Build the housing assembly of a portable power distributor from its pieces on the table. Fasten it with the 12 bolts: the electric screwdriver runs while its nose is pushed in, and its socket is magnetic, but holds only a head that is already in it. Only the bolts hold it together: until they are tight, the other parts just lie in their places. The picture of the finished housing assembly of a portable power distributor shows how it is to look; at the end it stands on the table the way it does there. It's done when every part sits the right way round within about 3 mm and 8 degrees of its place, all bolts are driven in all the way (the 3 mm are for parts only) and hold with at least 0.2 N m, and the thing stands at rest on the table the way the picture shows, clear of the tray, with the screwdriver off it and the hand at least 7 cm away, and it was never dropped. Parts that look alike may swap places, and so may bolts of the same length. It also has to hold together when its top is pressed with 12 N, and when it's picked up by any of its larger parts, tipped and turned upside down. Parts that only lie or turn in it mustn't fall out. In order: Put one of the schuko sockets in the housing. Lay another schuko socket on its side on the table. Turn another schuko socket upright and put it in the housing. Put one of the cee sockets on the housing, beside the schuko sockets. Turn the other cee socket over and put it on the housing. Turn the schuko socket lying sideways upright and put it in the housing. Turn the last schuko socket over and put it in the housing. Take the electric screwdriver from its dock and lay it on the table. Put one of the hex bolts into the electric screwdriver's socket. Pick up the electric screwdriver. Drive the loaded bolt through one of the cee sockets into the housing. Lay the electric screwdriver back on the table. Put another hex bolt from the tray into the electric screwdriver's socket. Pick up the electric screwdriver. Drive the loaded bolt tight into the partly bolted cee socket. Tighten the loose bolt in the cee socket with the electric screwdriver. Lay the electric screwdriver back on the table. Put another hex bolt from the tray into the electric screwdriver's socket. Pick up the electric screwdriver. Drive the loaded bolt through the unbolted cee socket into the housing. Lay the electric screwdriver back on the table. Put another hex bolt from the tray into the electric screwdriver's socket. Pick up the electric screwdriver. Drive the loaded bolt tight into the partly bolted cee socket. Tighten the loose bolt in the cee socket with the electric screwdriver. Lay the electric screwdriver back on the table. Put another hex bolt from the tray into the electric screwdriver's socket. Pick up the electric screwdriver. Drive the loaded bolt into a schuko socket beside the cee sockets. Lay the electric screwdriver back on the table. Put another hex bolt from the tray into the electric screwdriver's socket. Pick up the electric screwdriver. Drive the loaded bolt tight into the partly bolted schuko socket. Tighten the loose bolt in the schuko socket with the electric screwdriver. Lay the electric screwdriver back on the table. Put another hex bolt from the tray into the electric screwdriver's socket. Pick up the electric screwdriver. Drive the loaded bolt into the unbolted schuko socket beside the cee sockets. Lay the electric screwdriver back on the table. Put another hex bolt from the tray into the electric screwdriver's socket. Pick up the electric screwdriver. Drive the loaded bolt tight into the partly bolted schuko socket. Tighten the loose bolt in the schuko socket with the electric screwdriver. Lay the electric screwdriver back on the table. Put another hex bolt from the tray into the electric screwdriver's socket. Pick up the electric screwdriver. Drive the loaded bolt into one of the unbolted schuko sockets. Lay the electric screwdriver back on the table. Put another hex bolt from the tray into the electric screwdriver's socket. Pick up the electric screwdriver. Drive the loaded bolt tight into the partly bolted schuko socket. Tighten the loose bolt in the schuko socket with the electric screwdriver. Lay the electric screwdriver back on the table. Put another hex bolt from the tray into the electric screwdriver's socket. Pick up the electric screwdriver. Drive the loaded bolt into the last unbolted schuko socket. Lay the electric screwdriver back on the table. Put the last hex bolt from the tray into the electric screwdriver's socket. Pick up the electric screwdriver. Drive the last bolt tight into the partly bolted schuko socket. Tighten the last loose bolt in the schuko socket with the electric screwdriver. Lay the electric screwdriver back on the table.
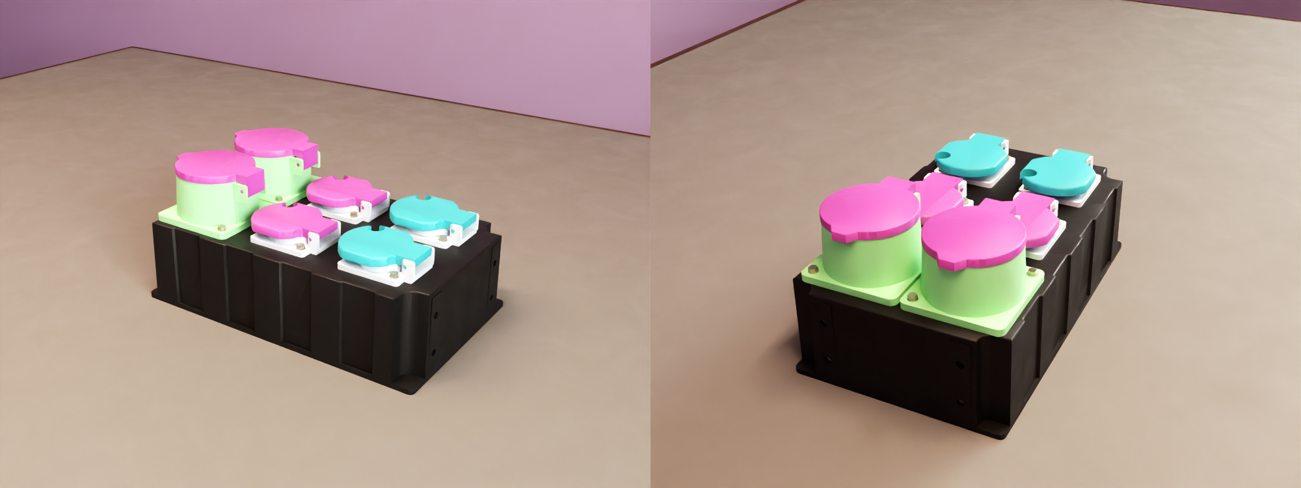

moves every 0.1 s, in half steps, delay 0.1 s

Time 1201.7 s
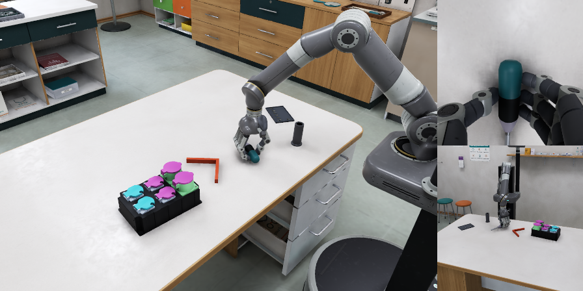C535 R534722558500600499404500474030t500472675i530524678m500525677r470525678e596586521

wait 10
R500500500t500512496i500493498m500494498r500493498
Rt500499500i500499500m500499500r500499500
Rt500499500i500501500m500501500r500501500
Rt500498500i500503500m500503500r500503500
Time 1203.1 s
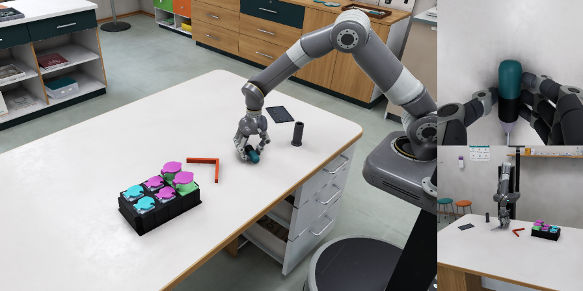C535 R534722558500600499404500474031t500471676i530525678m500525677r470525678e596586521

Rt500498500i500504500m500504500r500504500
Rt500493500i500509500m500508500r500510500
Rt500491500i500510500m500510500r500510500
Rt500493500i500508500
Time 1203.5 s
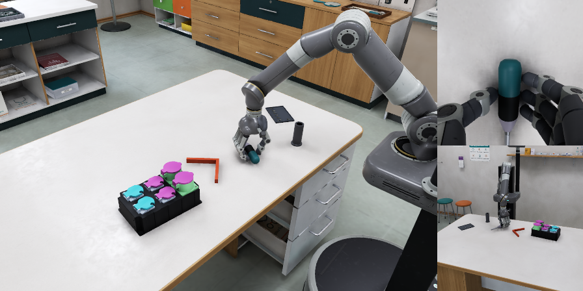C535 R534722558500600499404500474043t500465676i530531678m500531678r470532678e596586521

hold
Rt500499500
R500486500
R502460501
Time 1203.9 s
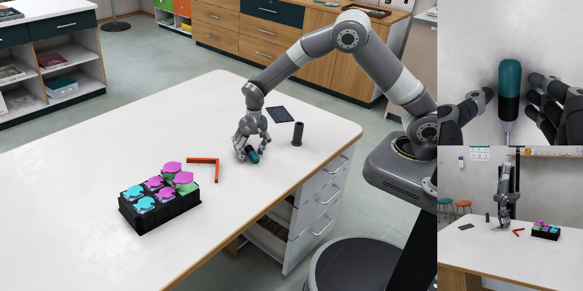C535 R534722558500600499404500474054t500460676i530537678m500537678r470537678e597586521

R502440501
R502436501
R502454501
R500478500
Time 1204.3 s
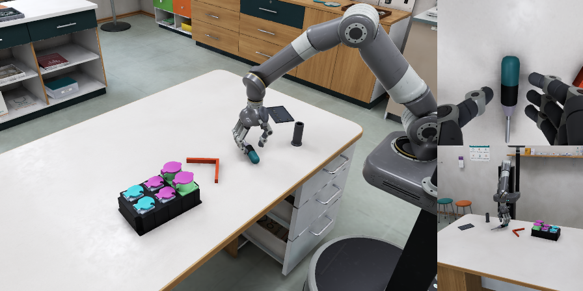C535 R534710558500600499404500473054t500460676i530537678m500537678r470538678e602580519

hold
hold
hold
hold
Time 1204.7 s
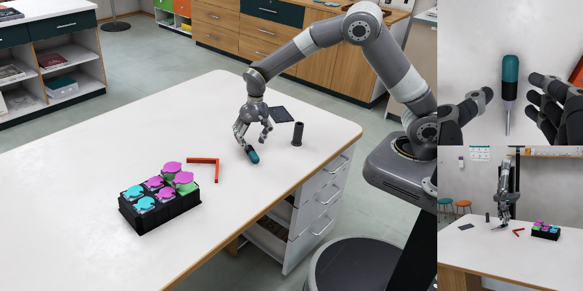C535 R534708558500600499404500473054t500460676i530537678m500537678r470538678e602580519

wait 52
Rt500498501i500503501m500502501r500503500
Rt500488504i500519503m500512504r500519503
Rt500469505i500552499m500529504r500552498
Rt500457502i500569487m500544501r500569487
Rt500457496i500562478m500540497r500562478
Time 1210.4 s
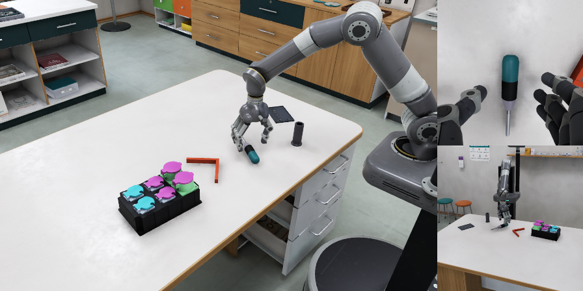C535 R534708558500600499404500473108t500434682i530585679m500566683r470585678e602580519

Rt500473495i500533484r500531486
Rt500487496i500515490m500510497r500514490
Rt500495498i500509493r500509493
hold
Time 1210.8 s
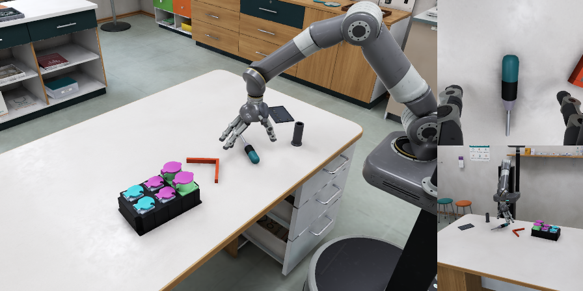C535 R534708558500600499404500473152t500409677i530619662m500590679r470618662e602580519

Rt500499499
hold
hold
R503500503500498500500t500505500m500495500
R508502509500496500500t500512500m500488500
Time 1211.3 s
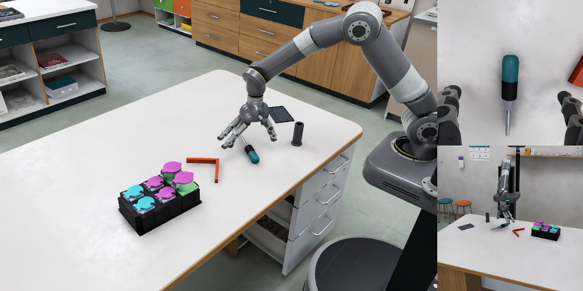C535 R534708558500600499404500473152t500408676i530624657m500590678r470625657e602580519

R513504522499492502500
R525506542500484503500t500510499m500490499
R538506561500476503500t500508499m500490499
R552508575497472503500t500507500m500489500
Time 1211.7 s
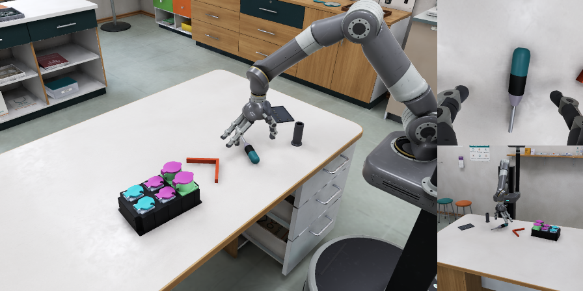C535 R540710567499600499408499462128t500422676i530624657m500574678r470625657e605579525

R560508581497468503500t500506500m500488500
R562508585499466504500t500507500m500488500e529498553
R560506584496466505500t500507500m500488500
R560506590497466503500t500508499m500488500
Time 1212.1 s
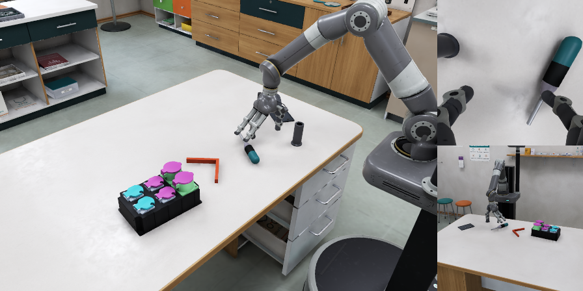C535 R551711583497600497419496442109t500429676i530624657m500561678r470625657e610579534

R562506594497466503500t500508499m500488500
R559506588497466503500t500509500m500488496
R557508587497466503500t500509500m500488490
R558508590497464503500t500510500m500487483e525522557
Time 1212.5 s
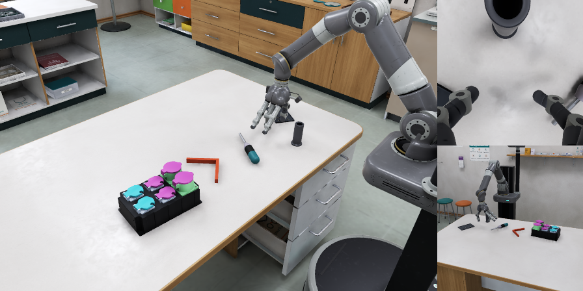C535 R566713605495600493440492421081t500439676i530624657m500543674r470625657e619582551

R559508591497466503500t500510500m500489486
R556510589496468502500t500510499m500490492
R553514583496470502500t500511493m500490498
R544520568499474502500t500512488m500488500
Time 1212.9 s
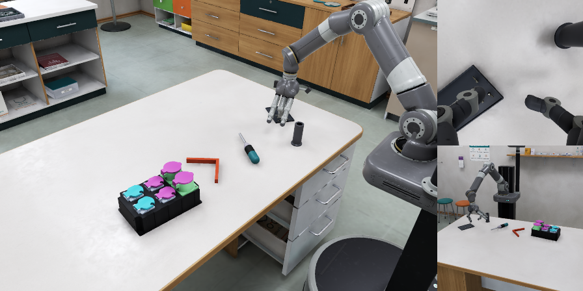C535 R578715624496599489462488408055t500451674i530624657m500529660r470625657e624589564

R534524550499480502500t500512484m500488500
R520526529500488500500t500512488m500495500
R508526515t500509493m500494500
R502520504t500507498
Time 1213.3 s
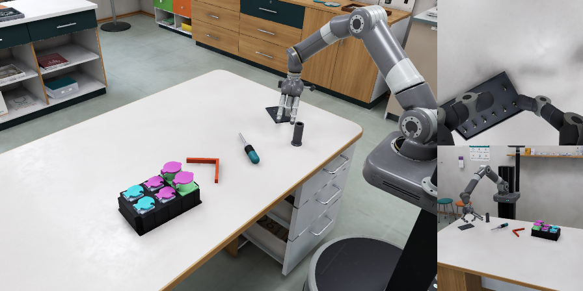C535 R583721632497599488472487405029t500467658i530624657m500519660r470625657e626595571

R500512503t500505500
R500506500500500500500t500505501
Rt500507500
R500500500t500506500
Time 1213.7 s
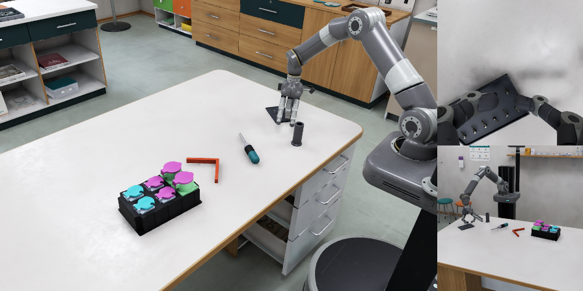C535 R583723632497599488472487405020t500473658i530624657m500516660r470625657e626595572

Rt500506500
Rt500505500
Rt500505500
Rt500501499i500499501m500498499r500499501
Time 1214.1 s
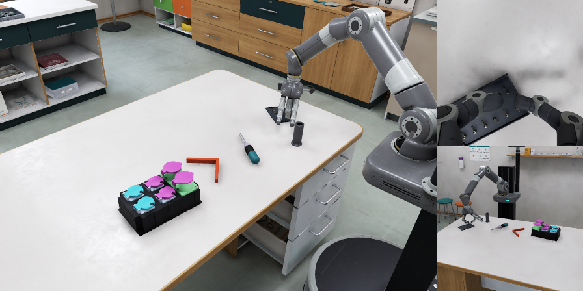C535 R583723632497599488472487405014t500478658i530624657m500516660r470625657e626596572

Rt500502500i500500499m500501500r500499500
Rt500502500m500501500
Rt500502500i500501499m500501500r500501499
Rr500503497
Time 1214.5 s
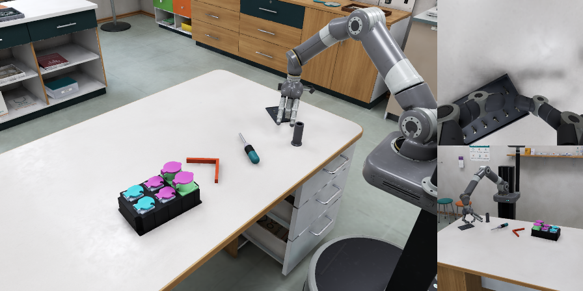C535 R583723632497599488472487405012t500481658i530624657m500516660r470620661e626596572

Rr500503497
Rr500505496
hold
Rr500505496
Rr500504497
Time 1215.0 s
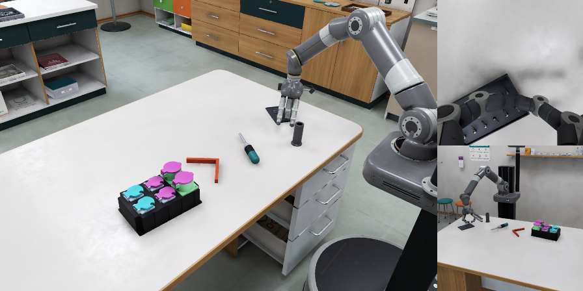C535 R583723632497599488472487405011t500481658i530625657m500516660r470623659e626596572

Rr500501498
hold
Rr500501499
Rr500505496
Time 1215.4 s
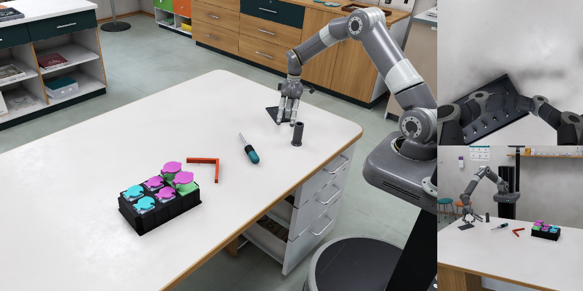C535 R583723632497599488472487405011t500481658i530625657m500516660r470621661e626596572

Rr500505496
Rr500502498
R500502500500498500500
R500510500500494500500r500501499
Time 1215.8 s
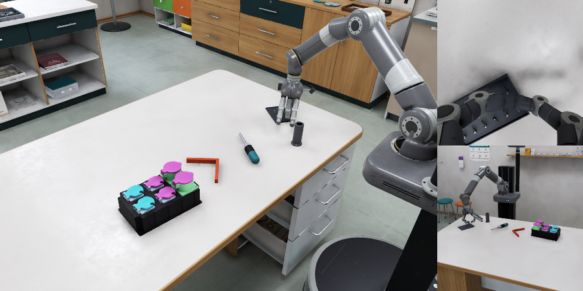C535 R583723632497599488472487405011t500481658i530625657m500516660r470623659e626596572

R502518501500492500500
R500520503
R500518503
R500512500
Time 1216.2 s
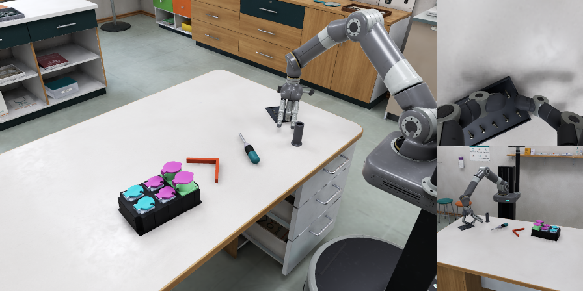C535 R583727633497599488476487404011t500481658i530625657m500516660r470623658e625598574

R498508499
hold
hold
hold
hold
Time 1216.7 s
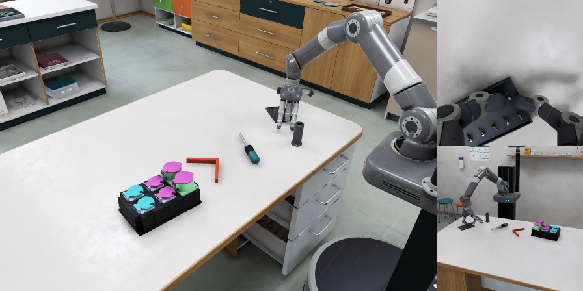C535 R583727633497599488476488404011t500482658i530625657m500516660r470623658e625598574

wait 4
Rt500505500m500495500r500501499
hold
hold
Rt500504500m500496500
R501500498m500496500
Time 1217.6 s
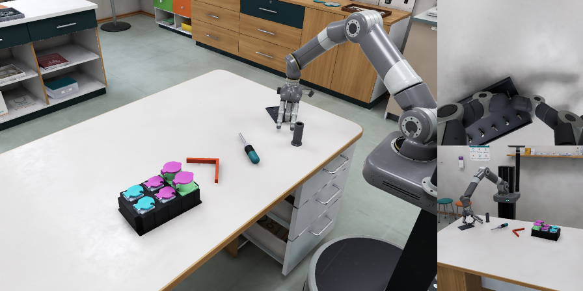C535 R583728633497599488476487404001t500486658i530625657m500511659r470622659e625599574

R501496498t500504500m500496501
R501490498t500500499i500498501m500498499
R500484500t500501498i500493506m500497497r500498502
R499484502i500493506r500495504
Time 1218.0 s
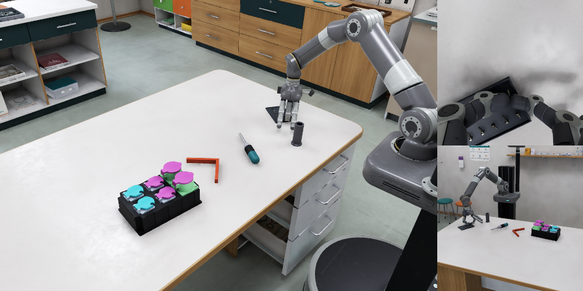C535 R583726632497599488476487404000t500487658i530623658m500510661r470622659e626598573

Rt500504499i500493506m500495498r500494505
Ri500492506r500496503
Ri500492506r500498501
Rt500503498i500492505
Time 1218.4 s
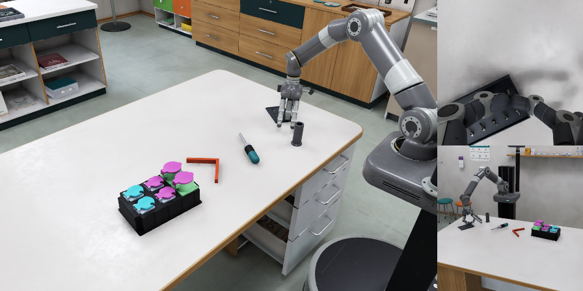C535 R583725632497599488476487404000t500488659i530613666m500510661r470613667e626597573

Ri500494504r500501499
Ri500496503
Ri500497502
hold
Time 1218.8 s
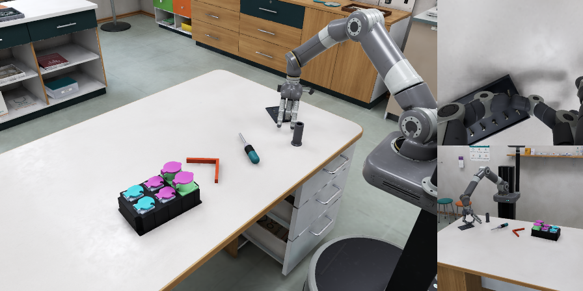C535 R583725632497599488476487404000t500488658i530607670m500510661r470609669e626597573

Ri500499500
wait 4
Ri500499500
hold
hold
Rm500494497
hold
hold
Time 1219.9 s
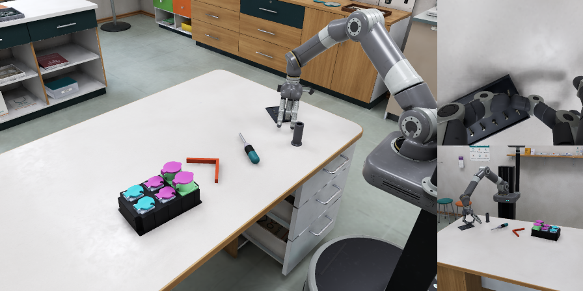C535 R583725632497599488476487404000t500488658i530605671m500510661r470609670e626597573

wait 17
Rm500494496
hold
hold
Rt500503499
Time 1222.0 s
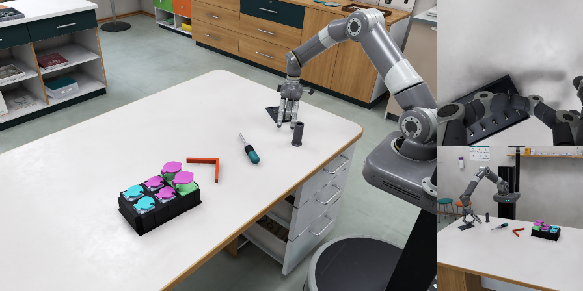C535 R583725632497599488476487404000t500487658i530605671m500509660r470609670e626597573

hold
hold
hold
hold
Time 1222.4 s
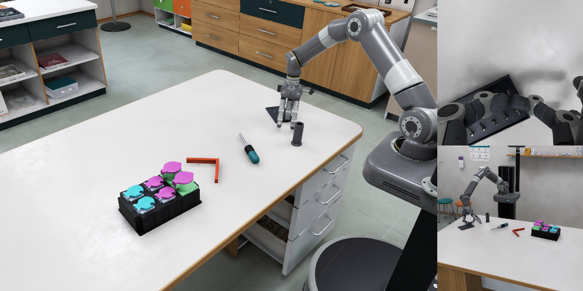C535 R583725632497599488476487404000t500487659i530605671m500509660r470609670e626597573

hold
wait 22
R497498503502498501500
R494498508502496501500
R486496517503492500500
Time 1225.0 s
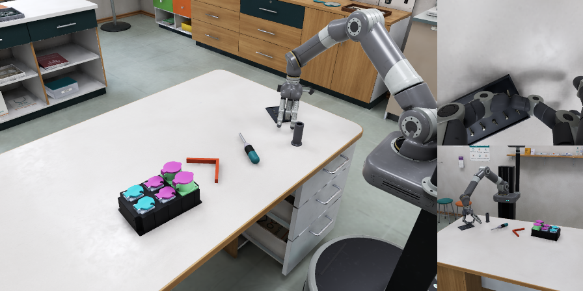C535 R583724633497599488477488403000t500487659i530605671m500509660r470609670e626597573

R477498530504488498500
R472502534504486498500
R473508532504486498500
R481512523503490500500
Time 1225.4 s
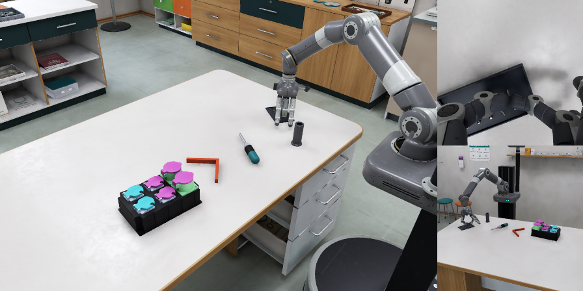C535 R579724638498600490484490402000t500487659i530605671m500509660r470609670e623601575

R488516511
R496514505502498501500e490508499
R500510500
hold
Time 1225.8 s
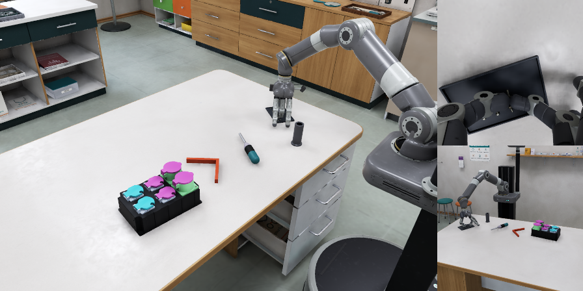C535 R576727642499600491489491401000t500487659i530605671m500509660r470609670e621606577

hold
Rt500501499m500497498r500503498
R500502500t500499500m500499500r500501500
Rt500498500m500502500
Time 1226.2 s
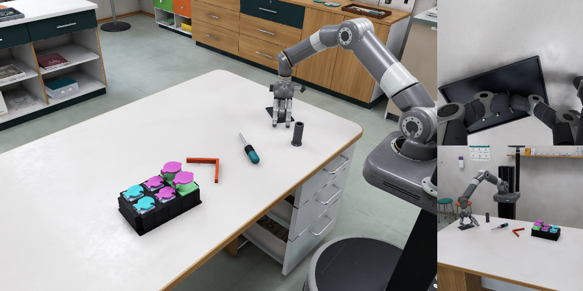C535 R576728642499600492489492401000t500487658i530605671m500509660r470609670e621606576

Rt500497500m500503500
Rt500495500m500505500r500499501
Rr500500501
Rt500495501m500503500
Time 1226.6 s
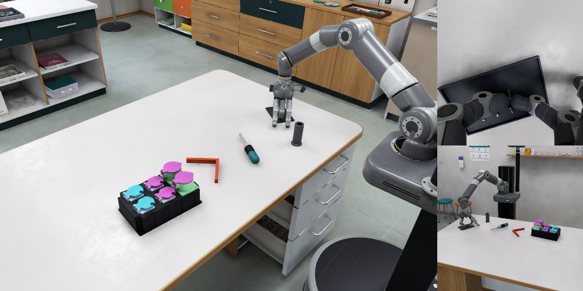C535 R576728642499600492489492401004t500485658i530605671m500512660r470610669e621606576

hold
Rt500496501
Rt500497502
Rr500502499
hold
